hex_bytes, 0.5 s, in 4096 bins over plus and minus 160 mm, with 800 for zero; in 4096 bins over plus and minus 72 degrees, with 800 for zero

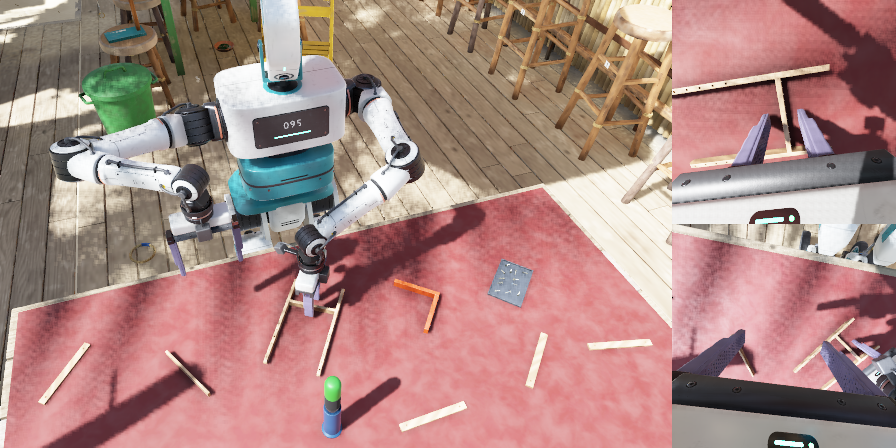R -290 968 801, 0 100 0, 94 0 34, 128. L -49 1163 817, -1 100 0, 24 1 97, 46. Base. Camera 1186, 1 72 69, 100 -1 0

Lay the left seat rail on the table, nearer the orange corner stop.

8008008008008008000007FE7FF83F800800800F3F800800800
